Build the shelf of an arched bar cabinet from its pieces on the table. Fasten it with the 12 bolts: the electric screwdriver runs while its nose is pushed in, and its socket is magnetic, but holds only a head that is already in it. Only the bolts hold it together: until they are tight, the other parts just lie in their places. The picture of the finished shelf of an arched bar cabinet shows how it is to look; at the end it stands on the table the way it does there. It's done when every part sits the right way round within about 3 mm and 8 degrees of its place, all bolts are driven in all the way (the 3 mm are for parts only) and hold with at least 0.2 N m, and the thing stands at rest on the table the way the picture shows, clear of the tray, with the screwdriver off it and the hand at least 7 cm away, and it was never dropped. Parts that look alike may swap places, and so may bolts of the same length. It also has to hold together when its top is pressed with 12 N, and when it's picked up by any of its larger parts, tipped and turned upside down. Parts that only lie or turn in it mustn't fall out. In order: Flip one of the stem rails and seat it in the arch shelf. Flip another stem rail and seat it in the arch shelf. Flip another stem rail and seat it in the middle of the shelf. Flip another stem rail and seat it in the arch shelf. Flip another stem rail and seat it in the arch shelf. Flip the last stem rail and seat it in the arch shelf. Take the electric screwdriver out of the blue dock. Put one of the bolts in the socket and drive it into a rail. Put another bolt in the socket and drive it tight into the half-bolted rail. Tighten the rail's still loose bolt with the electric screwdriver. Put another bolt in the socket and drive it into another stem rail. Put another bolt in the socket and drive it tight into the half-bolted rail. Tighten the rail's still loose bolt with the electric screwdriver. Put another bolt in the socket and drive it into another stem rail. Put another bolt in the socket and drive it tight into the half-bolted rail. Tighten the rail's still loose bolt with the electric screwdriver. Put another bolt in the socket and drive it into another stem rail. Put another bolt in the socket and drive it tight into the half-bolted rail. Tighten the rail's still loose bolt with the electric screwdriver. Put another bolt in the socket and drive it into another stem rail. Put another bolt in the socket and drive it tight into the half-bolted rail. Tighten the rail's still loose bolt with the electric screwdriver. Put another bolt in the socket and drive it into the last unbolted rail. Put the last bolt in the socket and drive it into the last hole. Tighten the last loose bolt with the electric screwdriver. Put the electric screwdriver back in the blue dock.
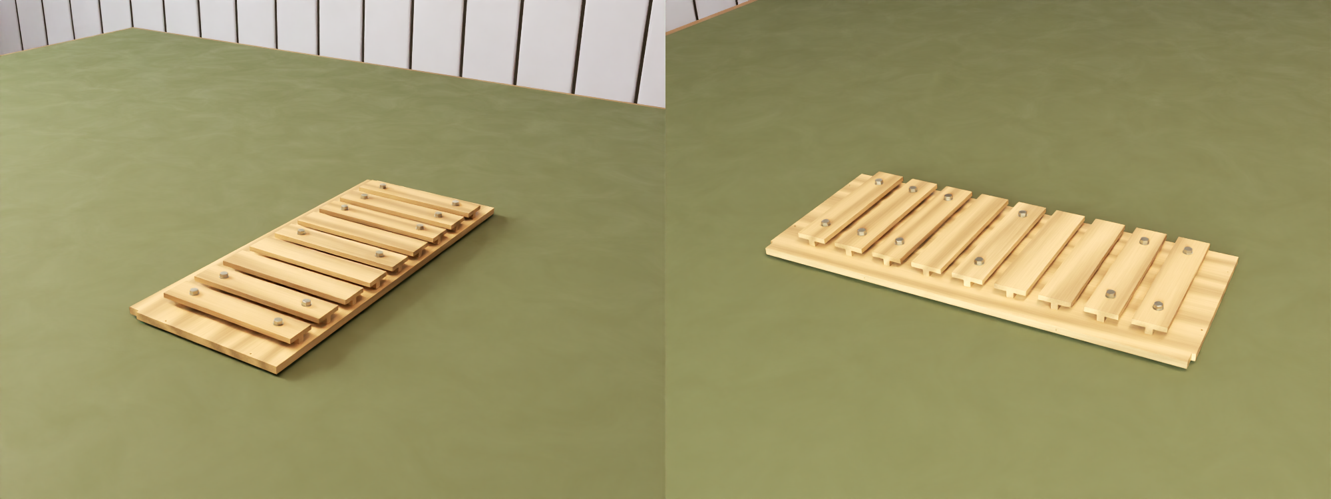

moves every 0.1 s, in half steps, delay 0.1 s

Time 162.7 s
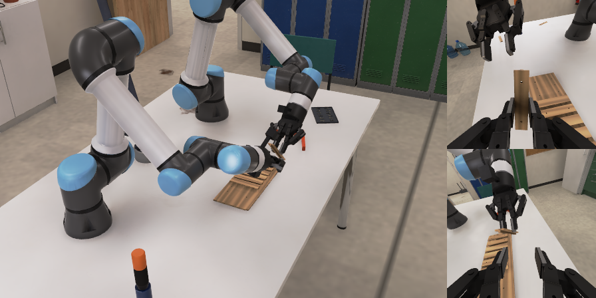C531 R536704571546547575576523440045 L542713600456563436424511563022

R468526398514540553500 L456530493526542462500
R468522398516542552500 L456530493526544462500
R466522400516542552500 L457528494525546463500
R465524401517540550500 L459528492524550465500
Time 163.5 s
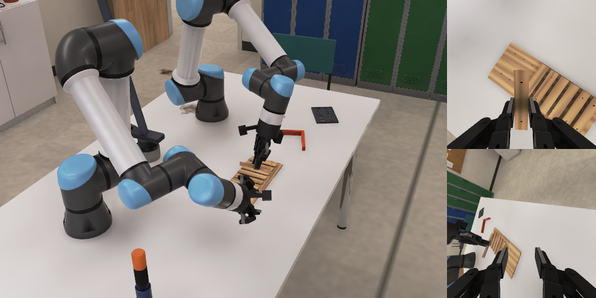C531 R521715528547563562495572431045 L524726597475596491493507599022

R466526397521540546500 L459530492522556466500
R466524397521538546500 L461530495520552469500
R466522397522536547500 L466534496517546475500
R465522399522536547500 L473538494513536479500
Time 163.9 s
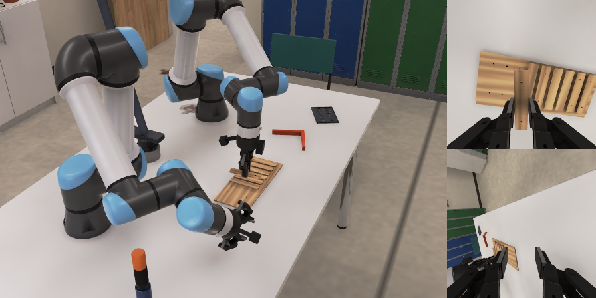C531 R513720506543567561453574452045 L516732596499599511532490594022

R465524399522536547500 L483538495509524487500
R465524401522534544500 L489532498505512491500
R462524402522534544500 L496524499
R461522403522532544500 L499516499500502500500
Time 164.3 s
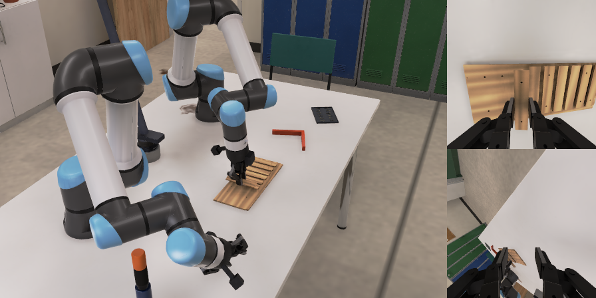C531 R504725484536569562421558481045 L512740595510598517545480587022

R464524403524530545500 L500508500
R468526404522530544500
R468526404522528544500
R469528408521524540500
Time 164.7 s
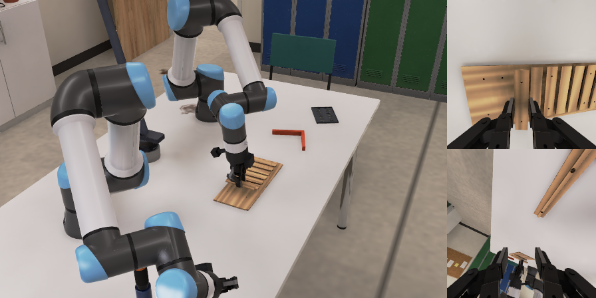C531 R496730463529569567405530511045 L512741595510598517546481587022

R471534418519520536500
R478538437514516529500
R485540460510512519500
R492532479505506510500
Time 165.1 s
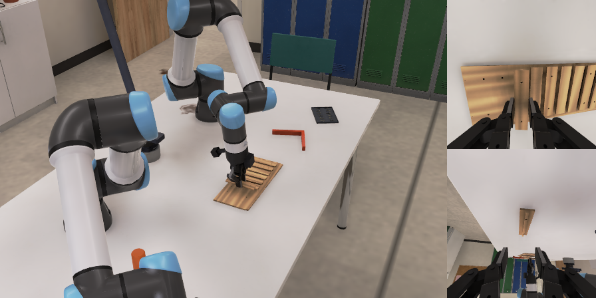C531 R490738447523566572404504527045 L512741595510598517546481587022

R497526492502502504500
R499516499
hold
hold
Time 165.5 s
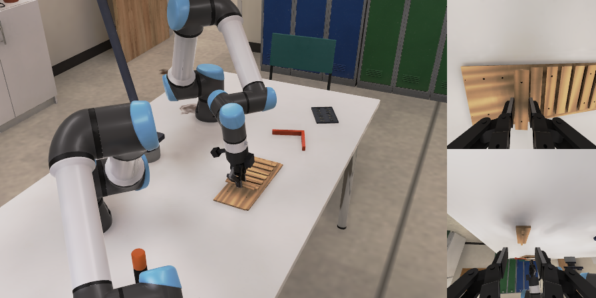C531 R489742445522565573404500529045 L512741595510598517546481587022

hold
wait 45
R500500500500500500485
R499508501 L500504500
R497518503500502500500 L500512500
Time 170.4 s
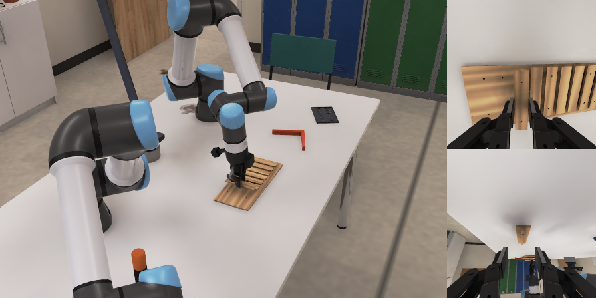C531 R489742445522565572404501529040 L512741595510598517546481587022

R496522502 L500516500
R499520499500502500500 L500516500
R499516499500502500500 L500516500
R499512501 L500514500
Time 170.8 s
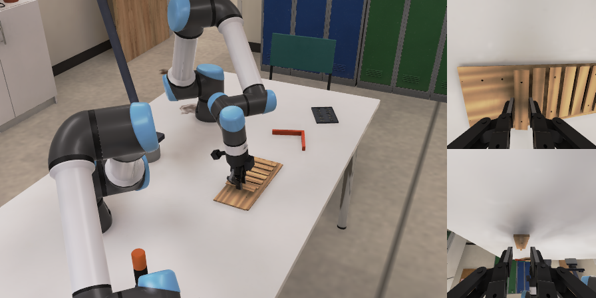C531 R489746446523565572405501530030 L512744595510598517546481587022

R500506500 L500508500
R500504500 L500504500
hold
hold
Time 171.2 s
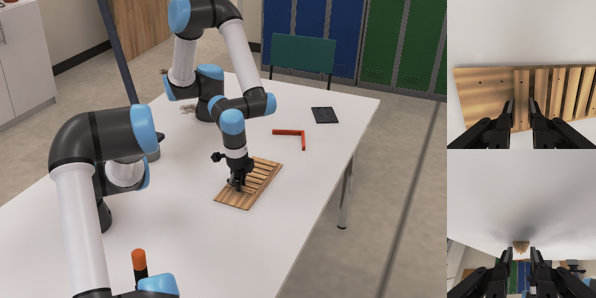C531 R489748446523565572405501530030 L512746595510598517546481587022

R500500500500500500489 L500500500500500500514
L500500500500500500504
hold
hold
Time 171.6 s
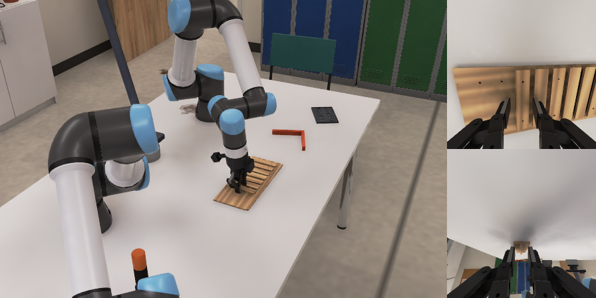C531 R489748446523565572405501530022 L512746595510598517546481587028

hold
R500500500500500500495
hold
hold
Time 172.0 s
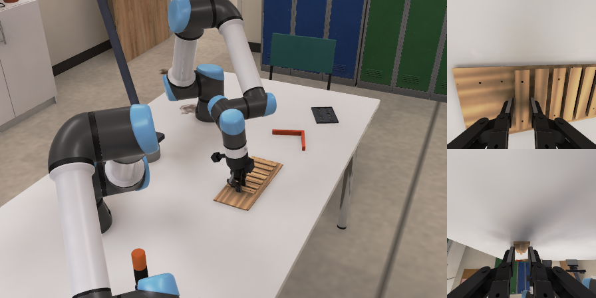C531 R489748446523565572405501530022 L512746595510598517546481587026

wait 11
R500496500 L500498500
R500490500 L499494501
R500478500 L499486501
R500468503499500499500 L501474501499498501500
R505462512497496495500 L507462504497492506500
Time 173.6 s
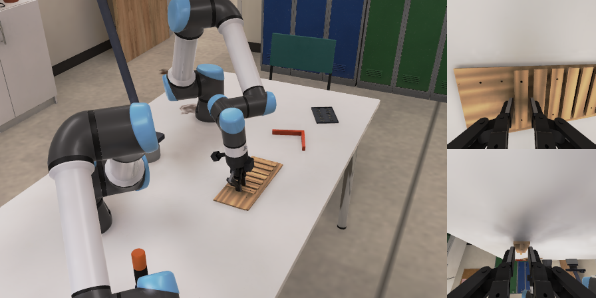C531 R489746446523565572405501530022 L512745596510598517546481587026

R512460529494492489500 L516456506495482512500
R520464547490488481500 L526456510491470519510
R528468565484484473500 L538464515487458526500
R533474580481480467500 L546468517485448532500
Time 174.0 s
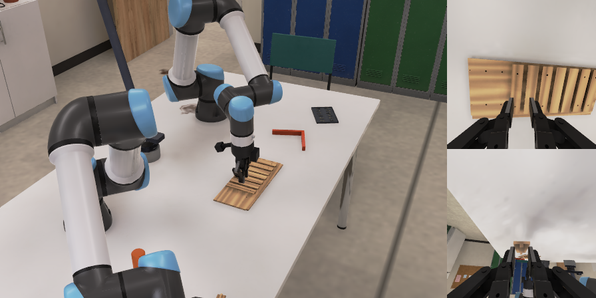C531 R491738452525567570404510525022 L515736597500599513536487593034

R535478587478476464500 L549472520481442536500
R533480592478474462500 L552472520479438538500
R533480594478474462500 L552474520478438539500
R532478593478474462500 L551474518478440539500
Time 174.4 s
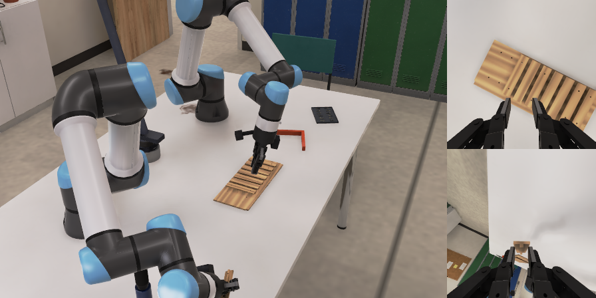C531 R499733470531570565407537504022 L525730601474596495495504600036

R533478592478472462500 L553476518478442539500
R535478590478470462500 L555474520477444538500
R536480592478468462500 L556474521474446538500
R537480590478468462500 L556472521474448538500
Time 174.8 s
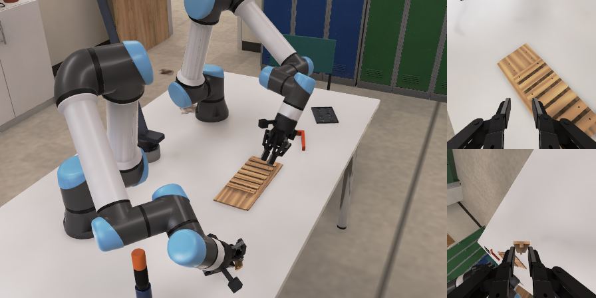C531 R507728490537571560424560477022 L537724605456583464451512586036

R536480592479468460500 L558472522472450540500
R535480590479466460500 L552476517472456537500
R533478589479466460500 L544480510475462534500
R533476589479464460500 L534488501477470528500
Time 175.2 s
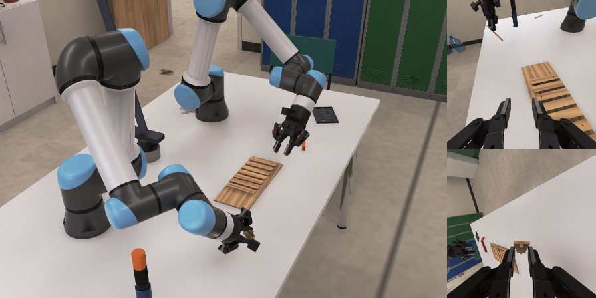C531 R515724510543569558453572449022 L549718609455560434421507560036

R533474592482464460500 L521496492481480521500
R535476593482464460500 L506504487488488513500
R536476594482462457500 L498506485
R536476594482462457500 L494506486
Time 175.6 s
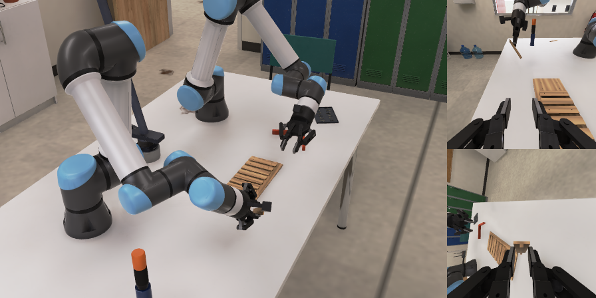C531 R523718530546565560491571430022 L554716608459544420411500546036

R535476593485462457500
R535476590485462457500
R533476592486462455500
R533476592486462455500
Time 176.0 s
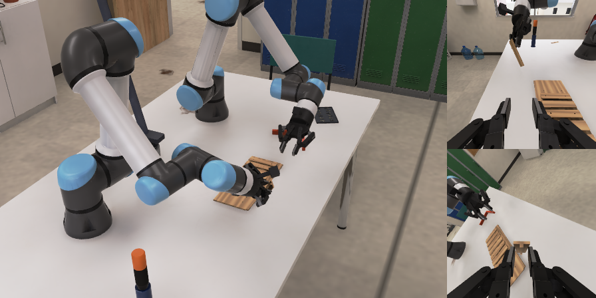C531 R531713551548559565534556425022 L553717606459543420411500545036

R533478594488462454500
R532480593489464455500
R532480593490464454500
R529482588491466457500
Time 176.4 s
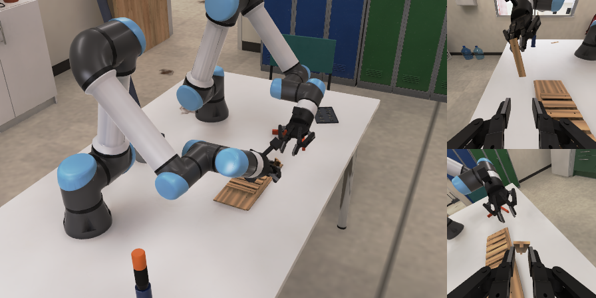C531 R538708571546551573569531434022 L553717606459543420411500545036

R524482575492470461500
R520486558495478469500
R515492540497484479500
R508498521499492489500
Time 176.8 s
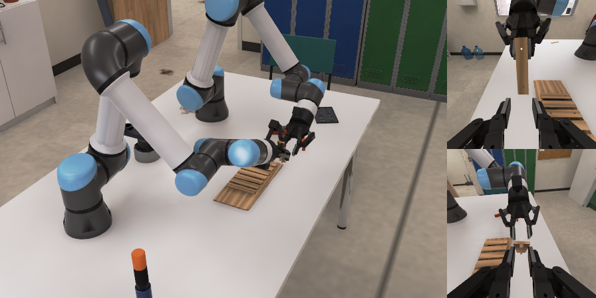C531 R543704588542544579587504451022 L553717606459543420411500545036

R505498507500496494500
hold
hold
hold
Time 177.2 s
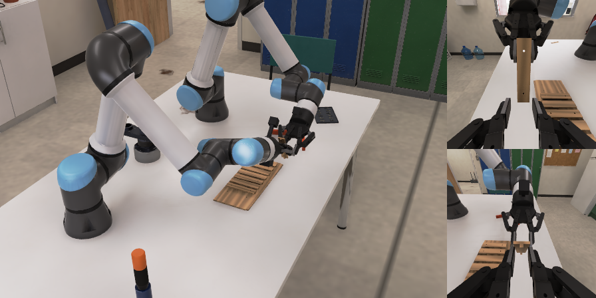C531 R544704591541542581589498455022 L553717606459543420411500545036

hold
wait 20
L499500499500500500494
L498496496
L495488493
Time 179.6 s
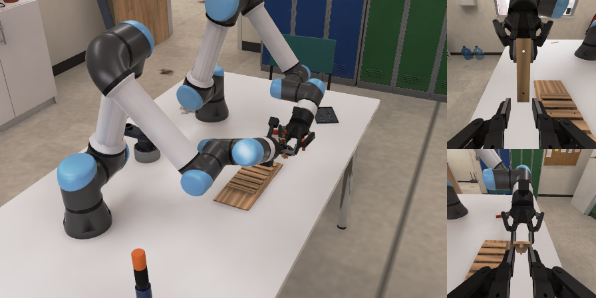C531 R544704591541542581589498455022 L553717606459543420411500545030

L491476486
L488468481
L486466480
L486468480
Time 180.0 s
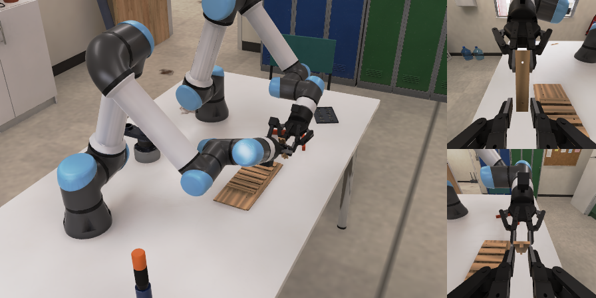C531 R544704591541542581589498455022 L551713603459543420411500545030

L489482482
L494494486
L495500490
L497502495
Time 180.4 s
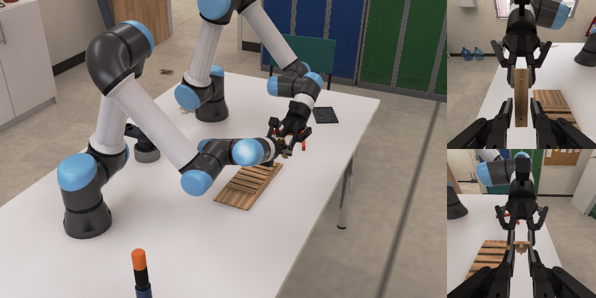C531 R544704591541542581589498455022 L549708599459543420411500545030

L500502497
hold
hold
hold
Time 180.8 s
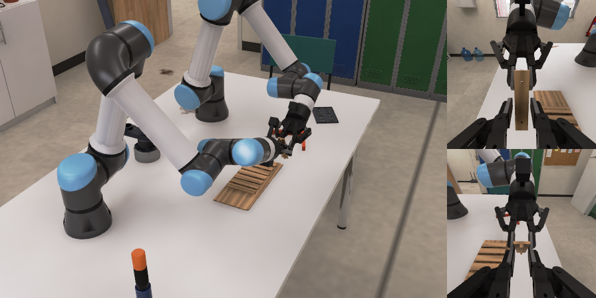C531 R544704591541542581589498455022 L548709598459543420411500545030

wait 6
L500500500500500500488
hold
hold
hold
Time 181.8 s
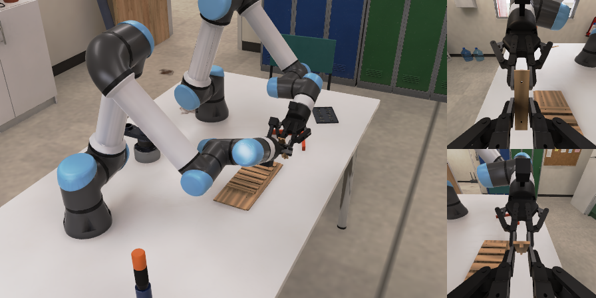C531 R544704591541542581589498455022 L548709599459543420411500545022

hold
L500500500500500500495
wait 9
R500500500500500500515
R500500500500500500512
hold
hold
